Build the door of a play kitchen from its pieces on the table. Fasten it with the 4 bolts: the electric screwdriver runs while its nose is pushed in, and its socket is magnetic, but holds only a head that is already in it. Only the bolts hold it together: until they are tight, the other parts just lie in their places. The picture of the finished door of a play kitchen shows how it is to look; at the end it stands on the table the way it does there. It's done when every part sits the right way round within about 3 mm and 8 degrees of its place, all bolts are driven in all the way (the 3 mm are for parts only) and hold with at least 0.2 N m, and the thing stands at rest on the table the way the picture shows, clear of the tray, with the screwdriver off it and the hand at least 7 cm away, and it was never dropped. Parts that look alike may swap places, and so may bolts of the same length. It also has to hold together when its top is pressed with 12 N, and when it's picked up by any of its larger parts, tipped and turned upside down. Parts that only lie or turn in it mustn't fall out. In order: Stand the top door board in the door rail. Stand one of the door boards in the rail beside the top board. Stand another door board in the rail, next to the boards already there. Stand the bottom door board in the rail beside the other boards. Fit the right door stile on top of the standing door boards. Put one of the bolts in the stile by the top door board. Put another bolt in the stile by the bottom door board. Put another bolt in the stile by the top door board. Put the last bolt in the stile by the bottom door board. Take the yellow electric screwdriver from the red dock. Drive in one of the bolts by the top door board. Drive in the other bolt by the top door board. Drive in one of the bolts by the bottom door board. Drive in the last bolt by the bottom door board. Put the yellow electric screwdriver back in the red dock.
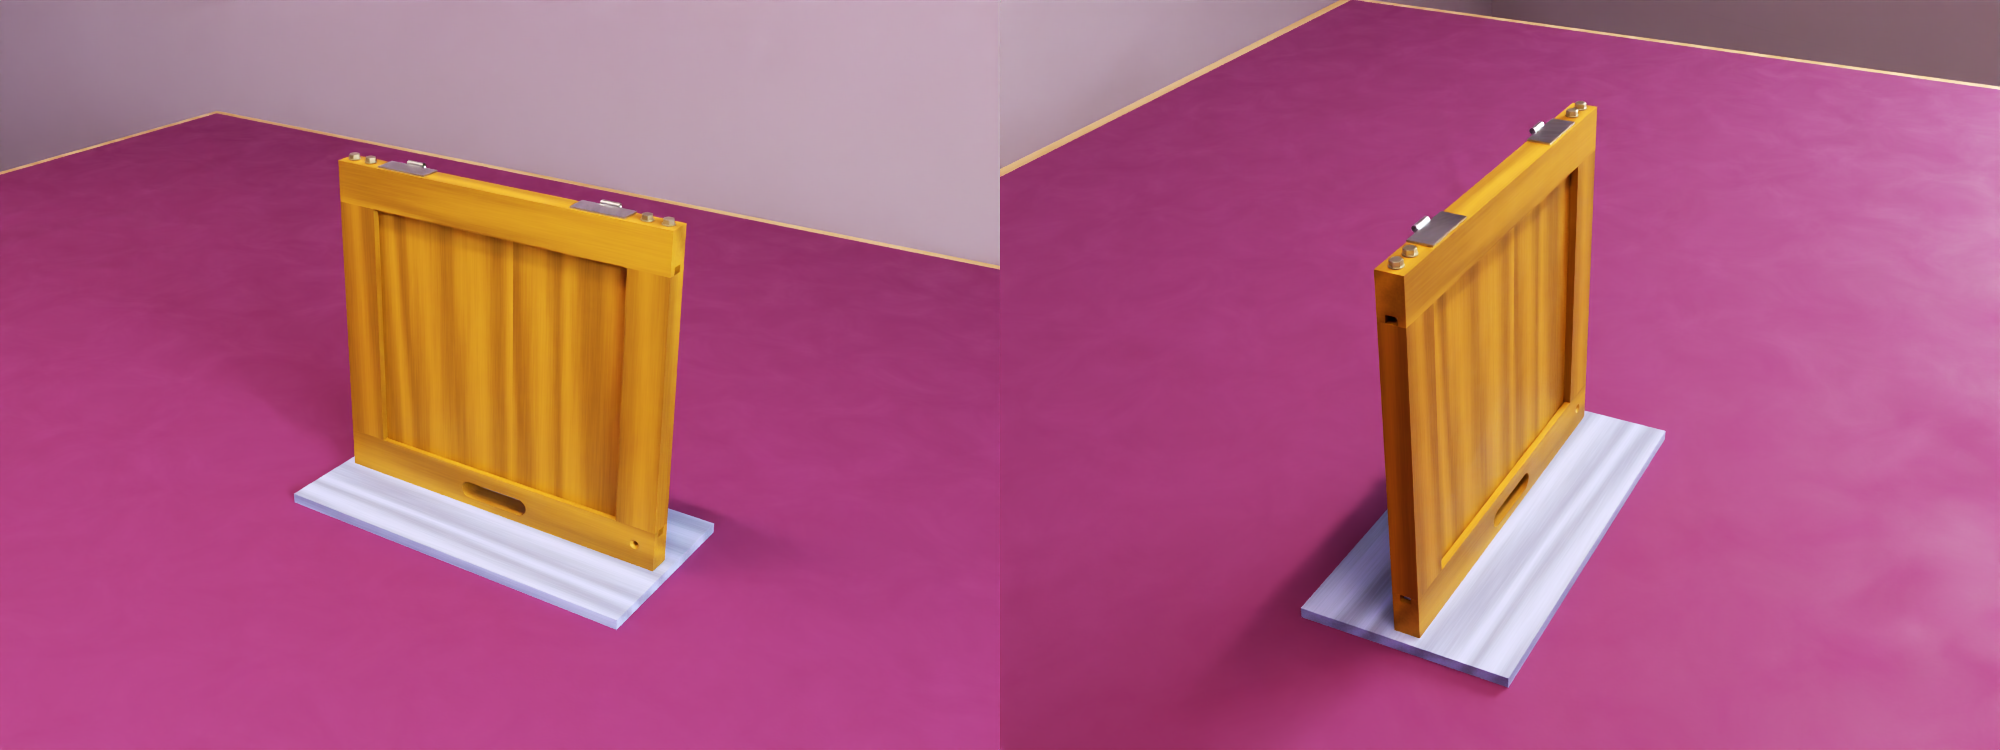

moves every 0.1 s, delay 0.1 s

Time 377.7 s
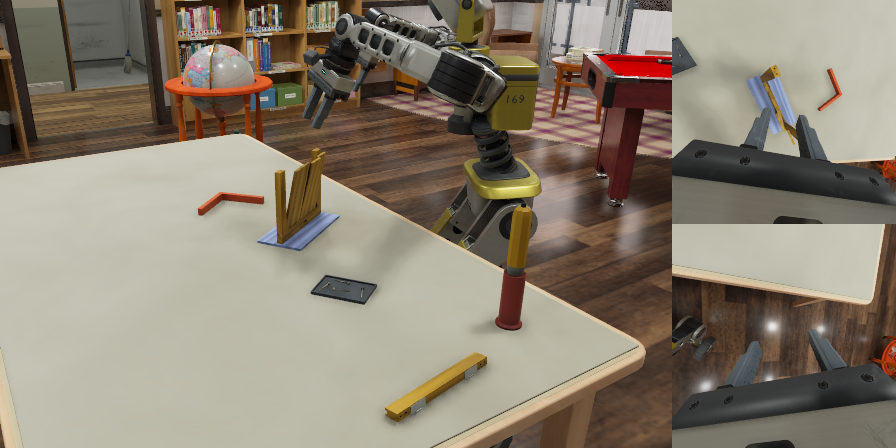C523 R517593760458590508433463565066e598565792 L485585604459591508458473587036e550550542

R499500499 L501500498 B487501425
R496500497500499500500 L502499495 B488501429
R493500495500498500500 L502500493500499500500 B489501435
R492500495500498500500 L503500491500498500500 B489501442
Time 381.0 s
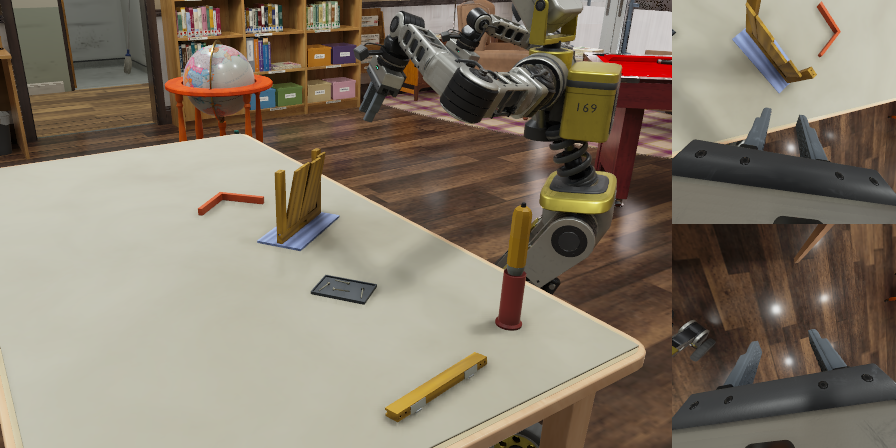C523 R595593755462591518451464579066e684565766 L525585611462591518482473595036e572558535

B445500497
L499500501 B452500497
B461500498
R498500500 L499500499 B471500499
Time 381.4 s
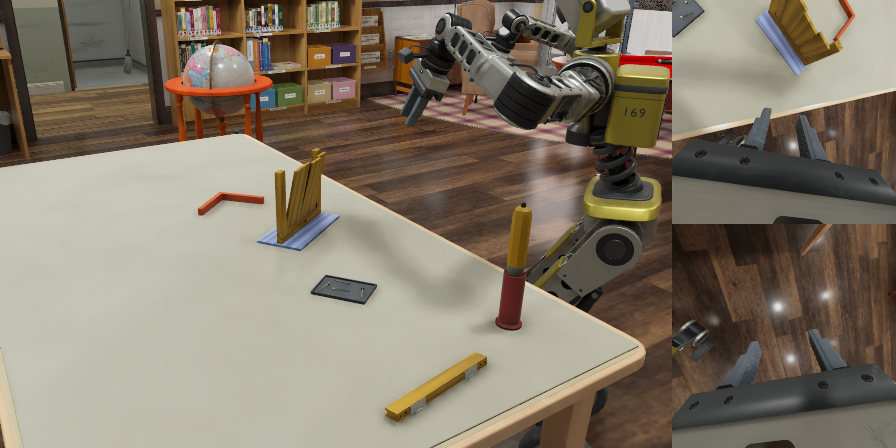C523 R617593745462591518452464580066e705565756 L546585602462591519483473595036e590558526

B483500499
R497501500 L499501499 B495500501
R495501499 L500501497 B507500509
R490501496500498500500 L501501491500498500500 B518500521
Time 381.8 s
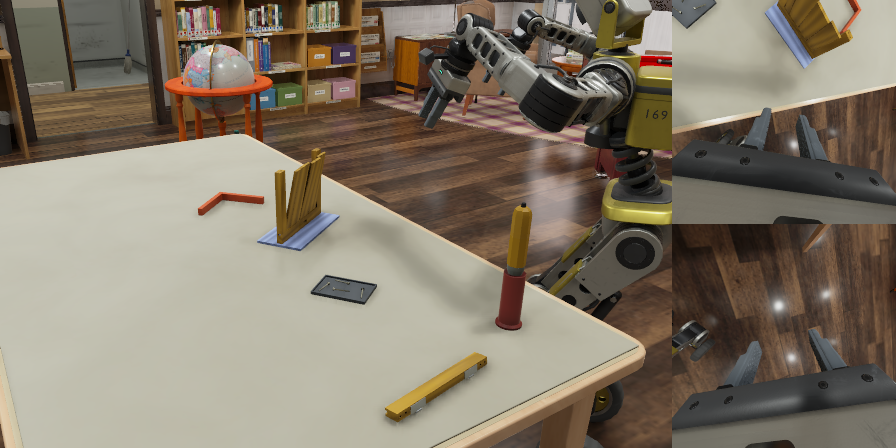C523 R622593742462591518452464580066e705566755 L551585598462590519482473595036e595558523

R483501493500496500500 L503500484500496500500 B529501535
R479500491500495499500 L506501479500495500500 B538502547
R479500489500495499500 L507501478500494499500 B546502557
R482500488500495500500 L508501481500495499500 B552503565
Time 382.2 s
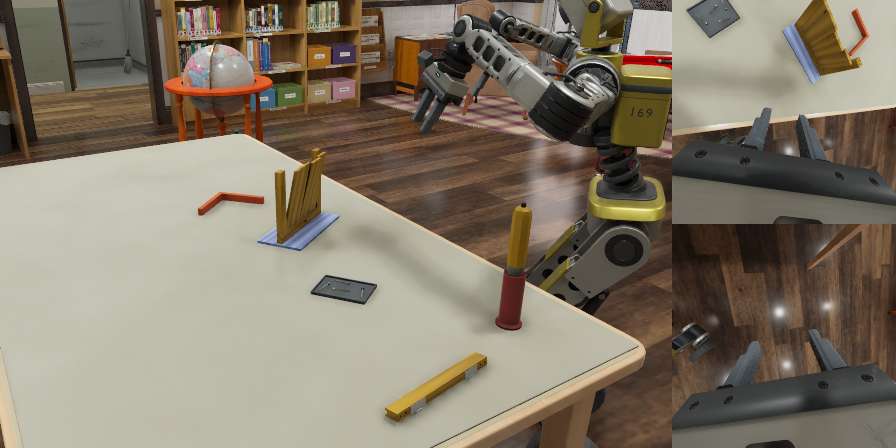C523 R590593736460591511439464570066e665566764 L546585583459590512466473590036e601563516

R485501490500495500500 L508500485500496500500 B557504571
R488500491500496500500 L507500488500497500500 B560504574
R492500493 L505500492500497500500 B561504575
R496500496500499501500 L504501496 B559504574
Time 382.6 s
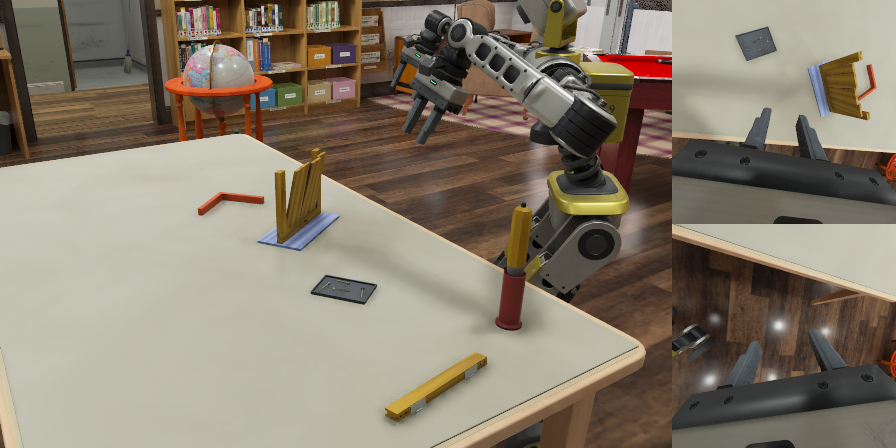C523 R546593722458591501423464553066e619566767 L540585562457590502446473579036e606566512

R500500499 L501501498 B556504570
R503499502500501500500 L498500501500501500500 B551503563
R505499507500502500500 L494500505500502499500 B544503555
R508499511500503500500 L490500509500503499500 B535502545
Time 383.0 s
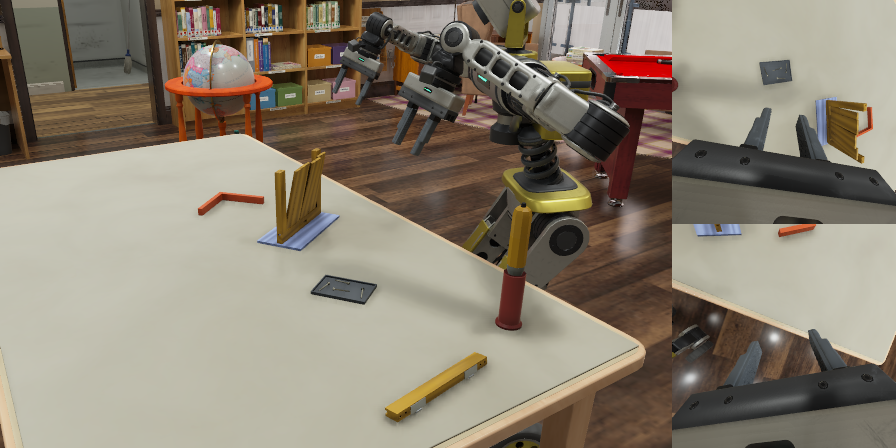C523 R505593700459591492414464535066e568566760 L534585543458590492429473565036e609566508

R510499514500504500500 L488499510500504500500 B526501532
R511499518500505501500 L485499513500505501500 B515500519
R512500522500506501500 L482499515499506500500
R513500521500505500500 L483499515500505500500
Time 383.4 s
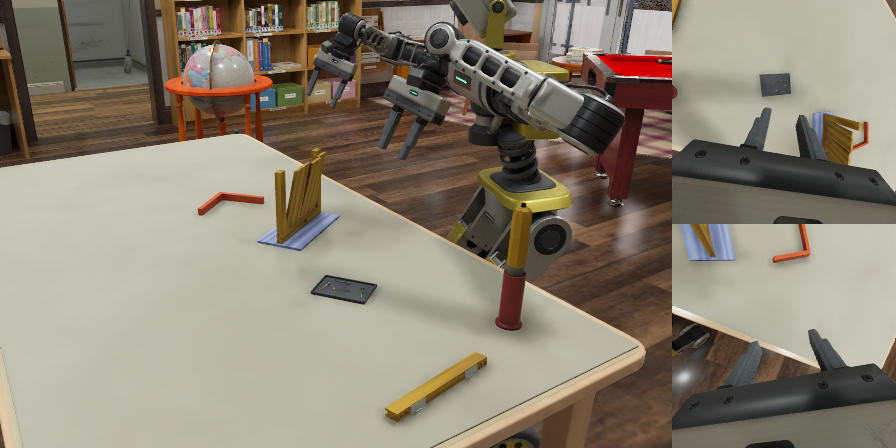C523 R490593693459591490412464531066e549566757 L526585537459591491426473562036e605562506

R510500516500504500500 L487499512500504501500
R505500508 L492500506
R501500503 L497500502500501500500
L499500501
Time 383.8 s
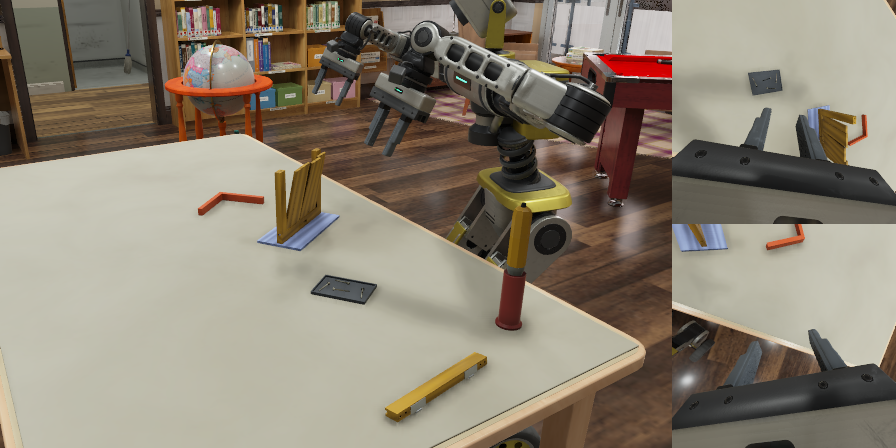C523 R495593700458591493414463536066e557566760 L521585542458591492430473566036e599559507

R500500501
hold
hold
hold
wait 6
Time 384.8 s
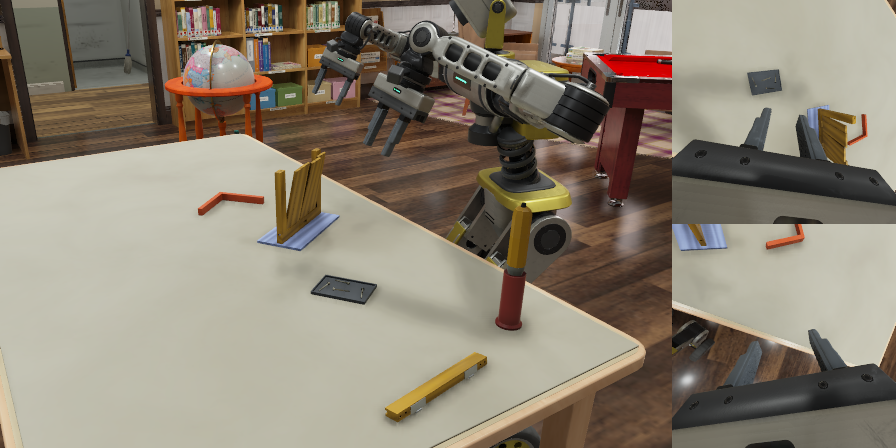C523 R494593700458591493414463536066e557566760 L521585543458591493430473567036e599559507

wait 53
L500500500500500500504
L502505494502494499500
L504511485506485498500
L507515477509478498500
L510517472510474498500
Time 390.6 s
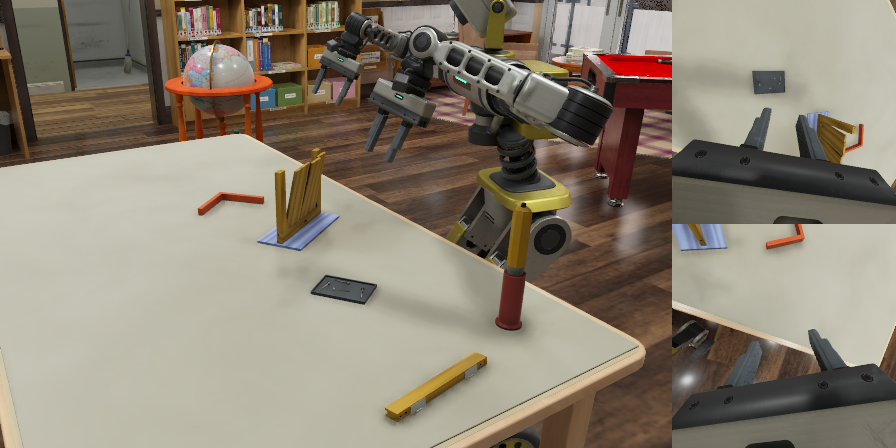C523 R494593700458591493414463536066e557566760 L522589537462592492419470550040e602561506

L511518469510472497500
L510518469510471497500
L510517469510471497500
L511517469509471497500
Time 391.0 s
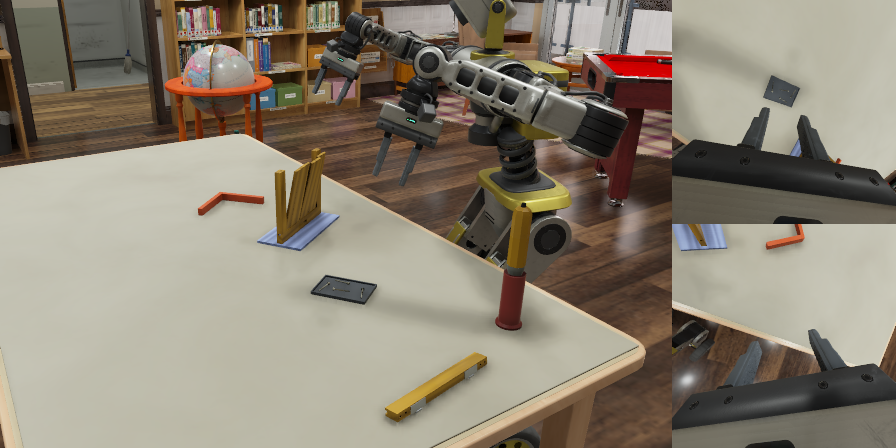C523 R494593700458591493414463536066e557566760 L526595525468594492406469512040e608565506

L511518469508470497505
L511519469507470497503
L510520469507470497500
L509521469506470498500
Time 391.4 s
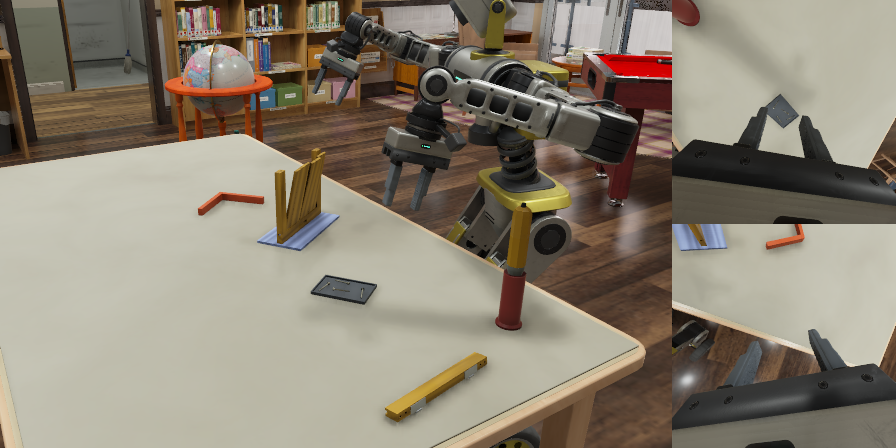C523 R494593700458591493414463536066e557566760 L532604510477597491411476461043e614568507

L509521470505470498500
L509520470505470497503
L509518470505470497500
L509516471504470498504
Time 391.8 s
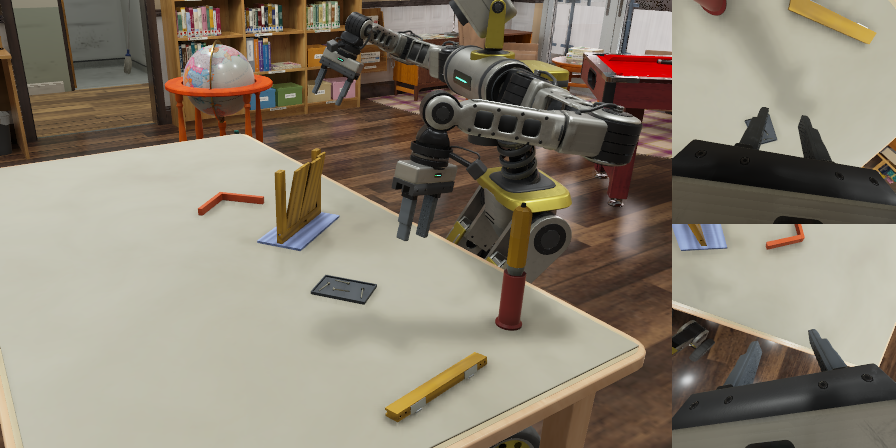C523 R494593700458591493414463536066e557566760 L536613497485599491438484424046e615569507

L510516471503469498500
L510517469502469498500
L510517469502470497500
L511517470501470497503
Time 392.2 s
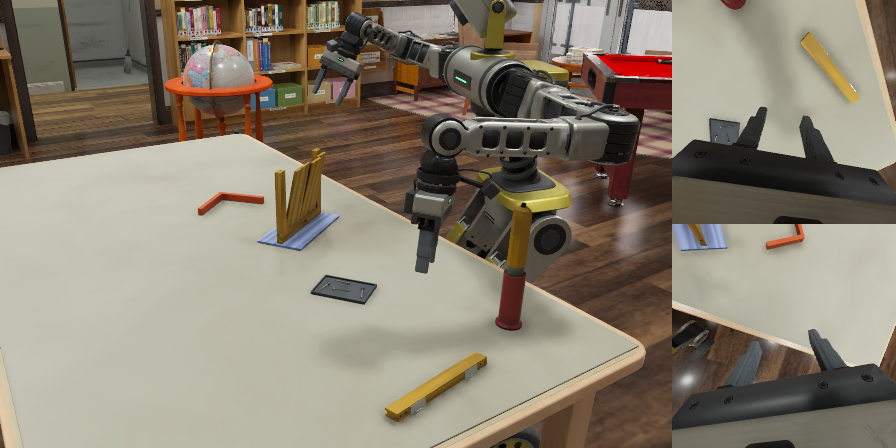C523 R494593700458591493414463536066e557566760 L539620485492599490473488404047e614568507

L510517470500469498500
L510518470500469498500
L511519469500469498500
L512521467499470498500
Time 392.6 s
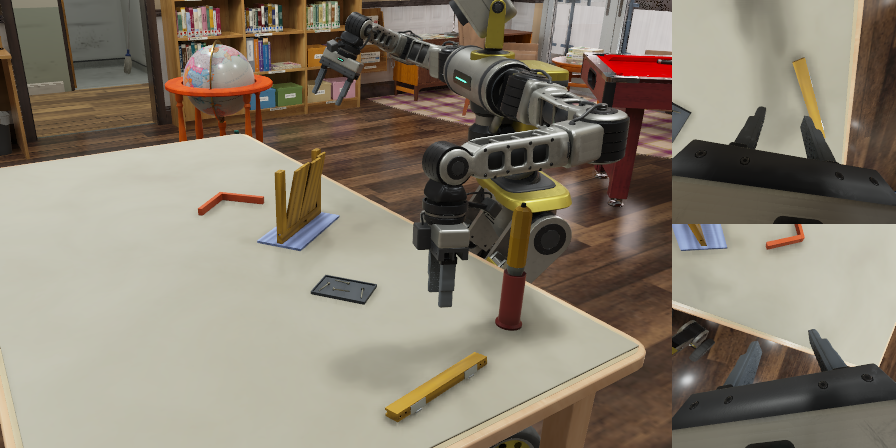C523 R494593700458591493414463536066e557566760 L545628470502600490524490403050e609568507

L511519468498471498500
L509516472497473498505e480496499
Re500500500 L505511479497478499500
L502508486498485499500e486498500
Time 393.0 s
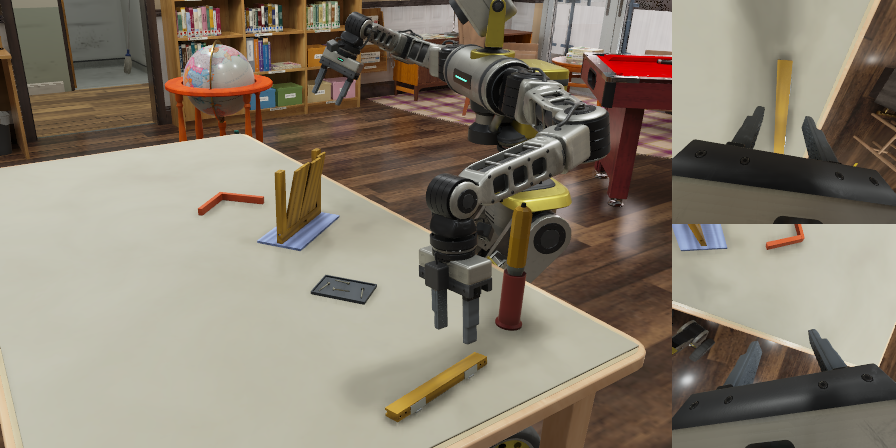C523 R494593700458591493414463536066e557565760 L548635458508599489559487421055e601567506

Re499503500 L501505493499492499497
Le497497500
Re499502500
hold
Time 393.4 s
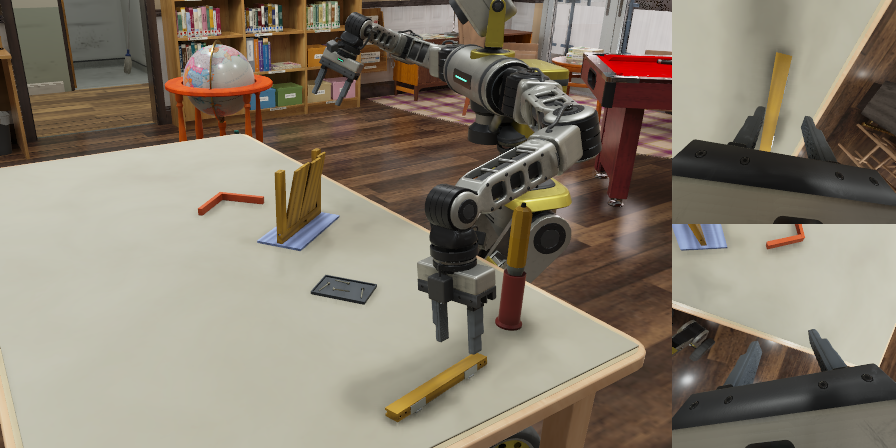C523 R494593700458590493414463536066e557565760 L549637457510599489565485425052e599567506

hold
hold
hold
hold
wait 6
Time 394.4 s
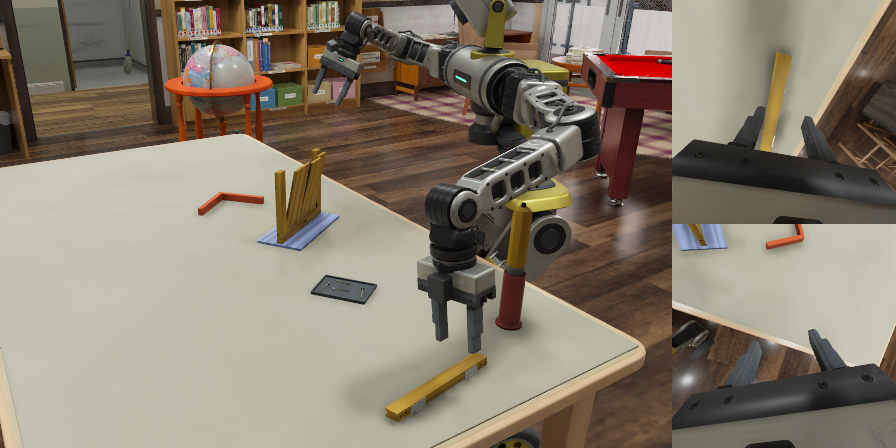C523 R494593700458591493414463536066e557566760 L549637457510599489565485425052e599567506

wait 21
L500501500500500500496
L500512501
L500527503500500500495
L500535503
L501536503
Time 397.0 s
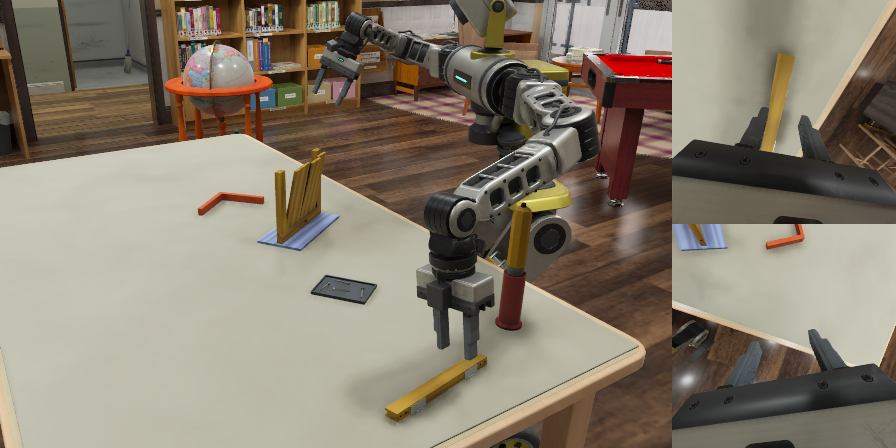C523 R494593700458591493414463536066e557566760 L549644457510599489565485425043e597569506

L501528503
L500517502
L500508502
L501506502501500500460
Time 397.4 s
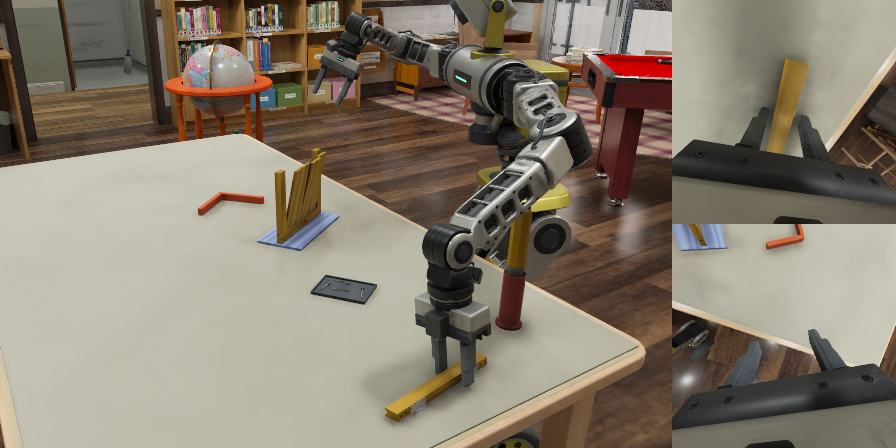C523 R494593700458591493414463536066e557566760 L549653458510599489565485425042e595571506

L501506502501500499460
L502505499499500498468
L502505499500500499500
L502504499
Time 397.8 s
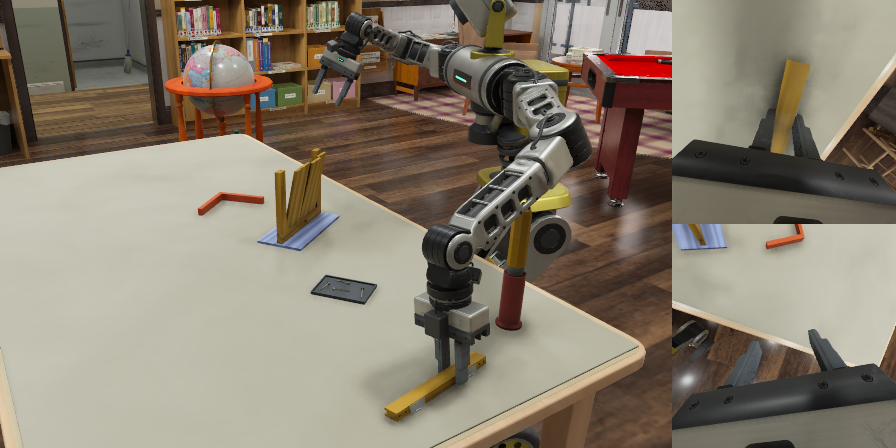C523 R494593701458591493414463536066e557566760 L549654459509599490565486425024e595571507

L502497500
L502486501
L500474502
L500467502
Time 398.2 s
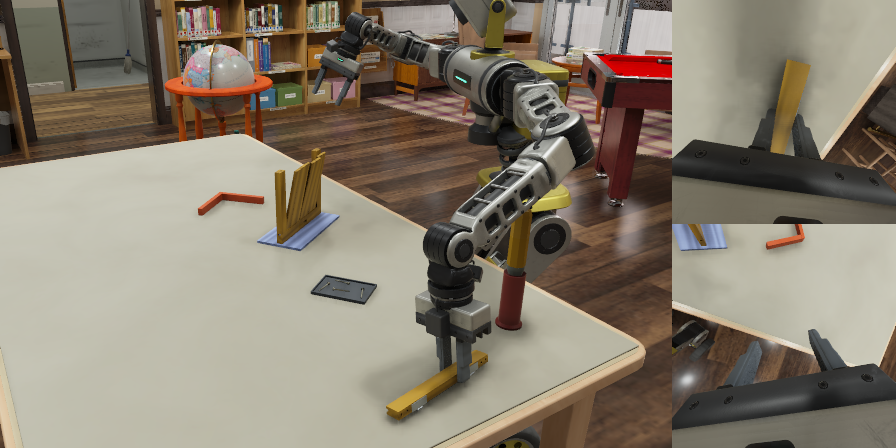C523 R494593700458591493414463536066e557566760 L549650459510599490565486425024e598570506

L499469507501504499500
L498474515503509497500
L496480526506516495500
L494485537509522493500
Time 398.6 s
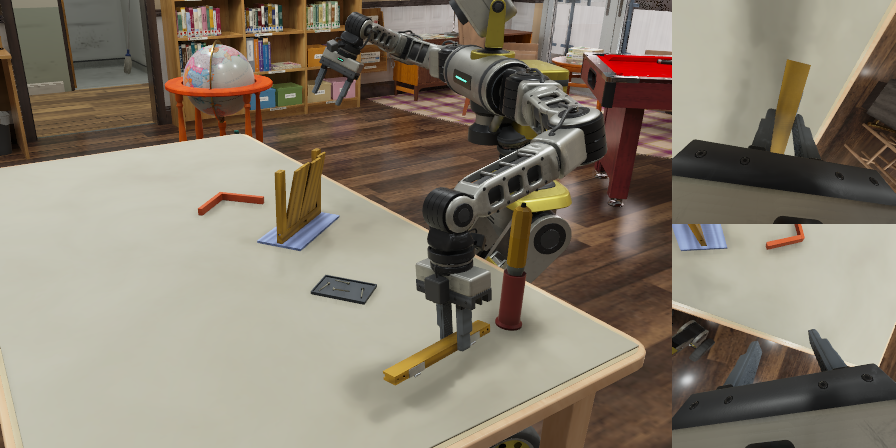C523 R494593700458591493414463536066e557566760 L548638464511599491557486419024e602568506

L492488544511526493500
L492490548512528493500
L491489550513528494500
L490488549513528494500
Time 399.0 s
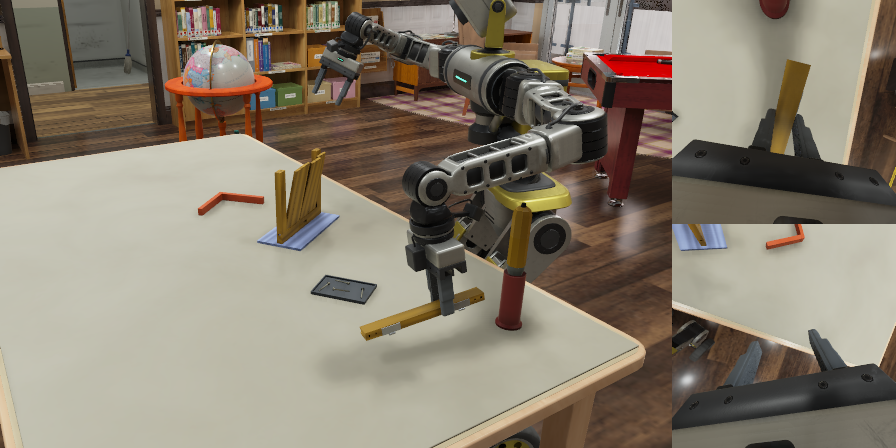C523 R494593700458591493414463536066e557566760 L545632483520598501521497402024e601567506

L490488549514528495500
L492489548515528496500e487495501
Re500500500 L493490549516528497500
L493491550517527498500e485496501
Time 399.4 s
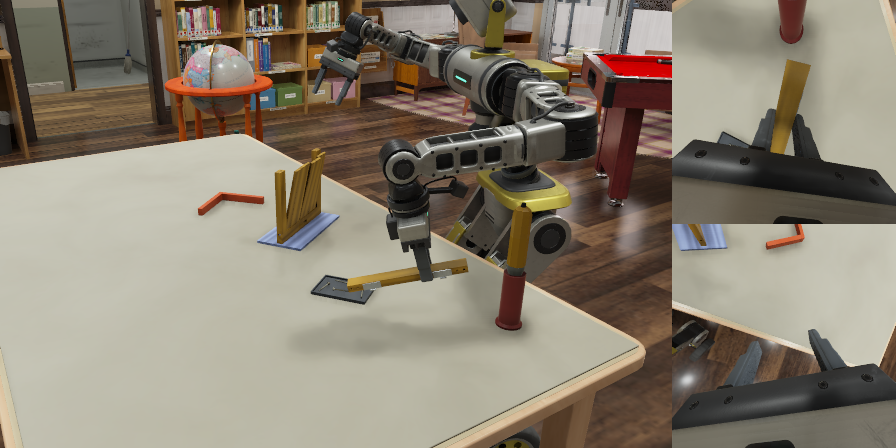C523 R494593700458591493414463536066e557565760 L541627504529595510479517404024e596566506

Re499502500 L493491550517526498500
L492490550518526499500e480496503
Re499503500 L493490549518526500500
L494490549519526501500e479496504
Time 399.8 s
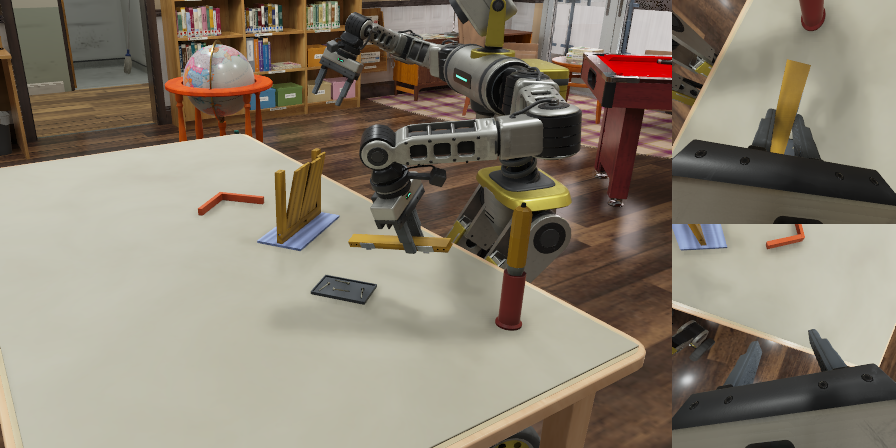C523 R494593700458591493414463536066e557565760 L538623525537590521445540427024e588565507

Re499503500 L493490549519525501500
L490488549520524502500e474497507
Re499503500 L491488548520524502500
L492488548521523503500e474498509
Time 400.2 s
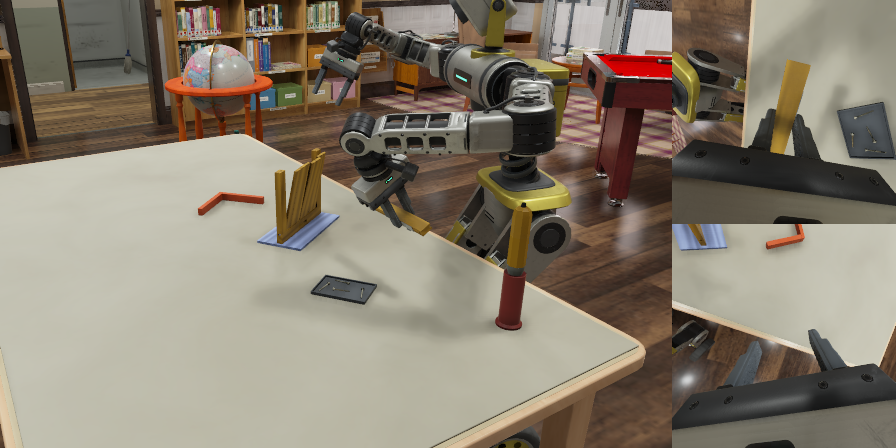C523 R494593700458591493414463536066e557565760 L535618547545584530423554466024e577565510

L492489548522522504500
R500499499500500500497 L490488548522522505500
R504499491499494498500 L491490548522521506500
R509497480497486495495 L492490548523521506500
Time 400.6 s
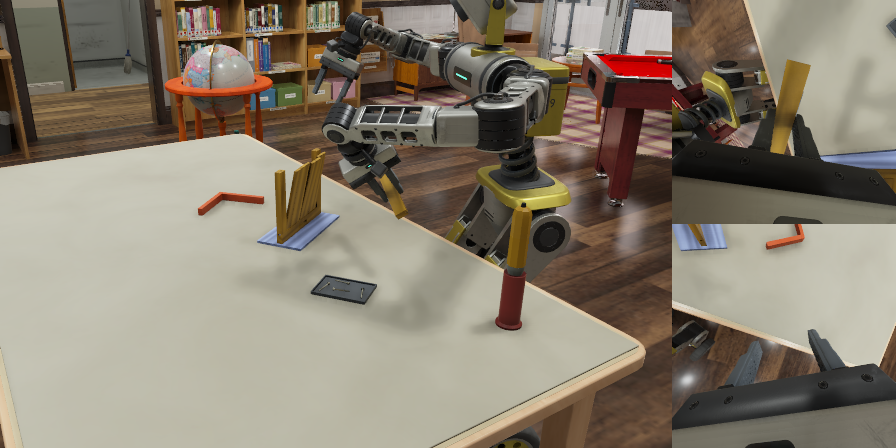C523 R494593700458591493414463536063e557565760 L532614565551577538416553507024e568565514

R513495471495480493500 L493488548524520506500e474506516
R514494466493476492495 L493488549524519507500
R515494465492474492500 L492488549524518508500
R516494464491474493496 L491488549524518509500
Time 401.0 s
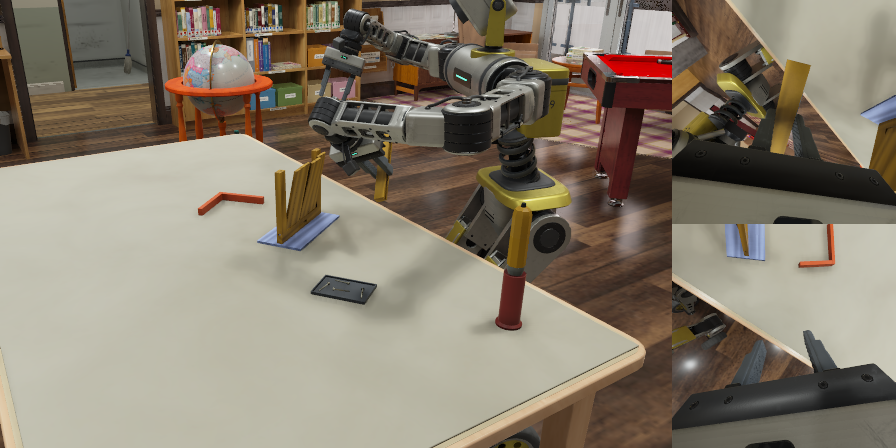C523 R500591687474593474404475509053e550566757 L528609589558566547421532553024e554570523

R517494464490474495500 L492489548525517509500
R516493465489474496495 L493491547525516509500e477512525
R516492465488475496500e484502490 L493490548526515510500
R516493464487475497495 L493487549526514511500
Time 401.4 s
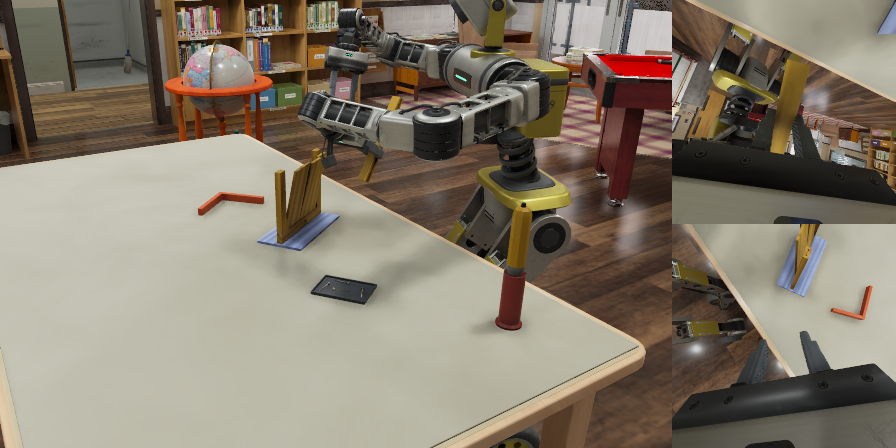C523 R507588673492590456404481478044e545567754 L525605607562557554434502575024e546574531

R517492463486476498500 L493486547526513511500
R518491464485476499496 L492488545526513511500
R516490466484478500500 L491488544526511511500
R515491469484480500500 L491488543524510511500
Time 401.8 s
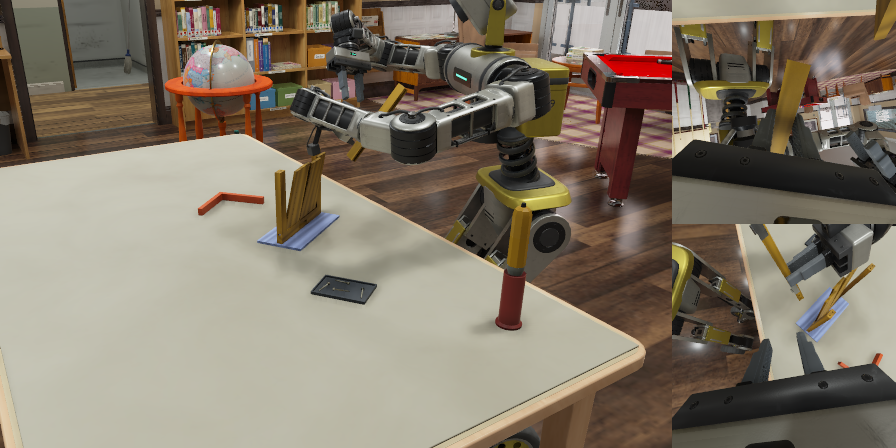C523 R514584658514579440417476449035e538570749 L521599628566545560454461580024e537580545

R513492476488485500500e489507490 L493490534518507509500
R509495483492490501500 L496494523512504506500
R505497491495495501500 L498498511507502503500
R502499497498499500503
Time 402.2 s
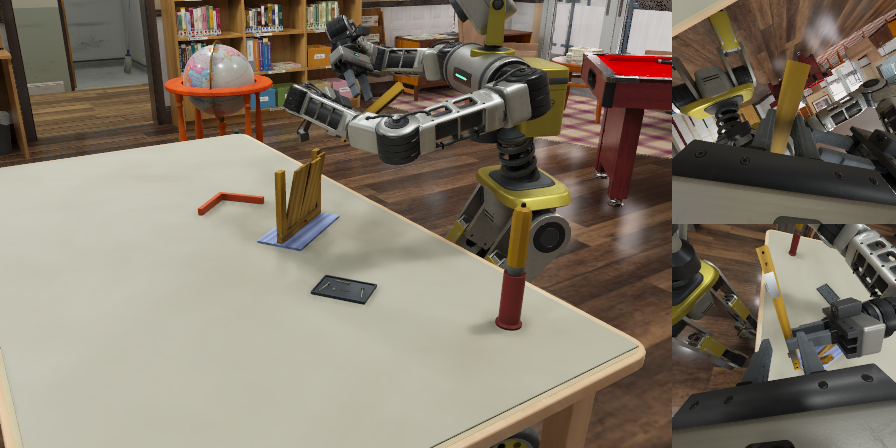C523 R520581647529567432432464436035e532574744 L518595643568536564470434569024e533584559

hold
R500500500500500500495 L500500500
L500500500
hold
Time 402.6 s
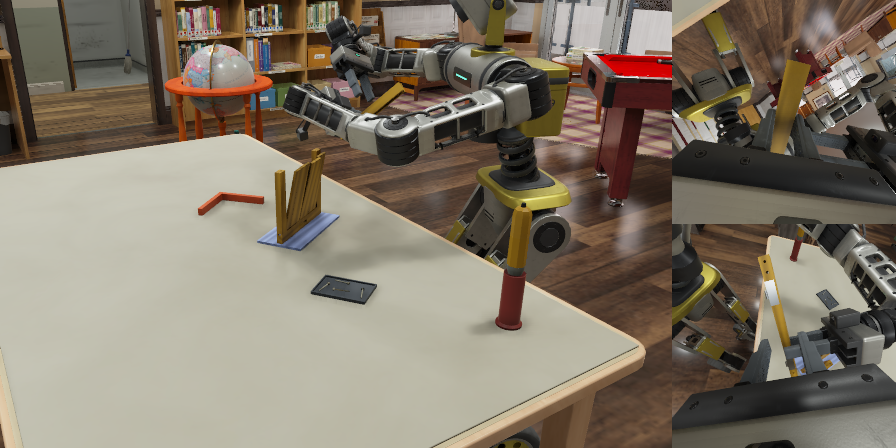C523 R520581646529566431432464436033e532574744 L518595643568536564471433568024e533584559

hold
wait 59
R500500500500500500497
R502505496
R505511491500499500496
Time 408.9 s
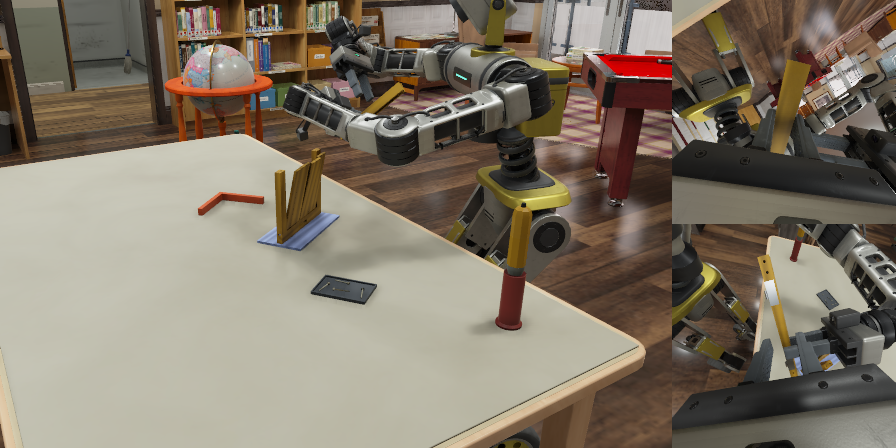C523 R520581646529566431432464436030e532574744 L518595643568536564471433569024e533584559

R507516487
R507518485
R506515488501500499500
R505510492
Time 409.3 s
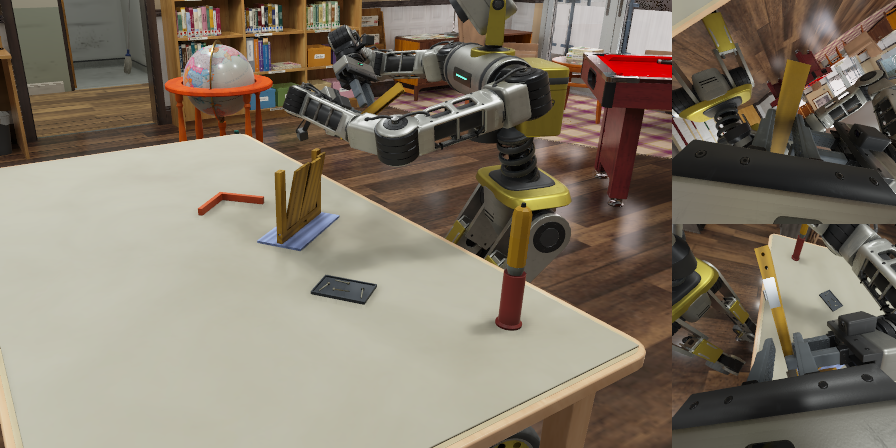C523 R523588641530566432432464436026e530577741 L518595643568536564471433569024e533584559

R503505495500500500500
R502503497500500500474
hold
hold
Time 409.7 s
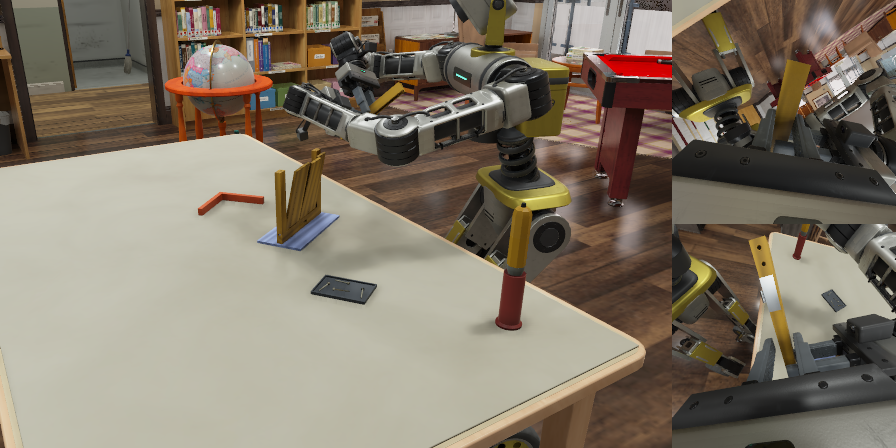C523 R524590639530566432432465435016e529578740 L518595643568536564471433569024e533584559

hold
L499499499500500500524
hold
hold
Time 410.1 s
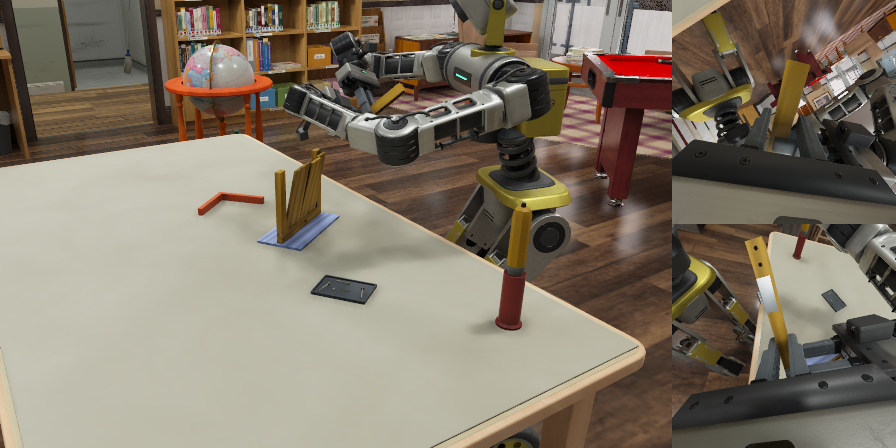C523 R524590639531567432432465435013e529578740 L518595643568536564471433569048e532584559

hold
hold
L493496493
L484492484
L482491476496498499500
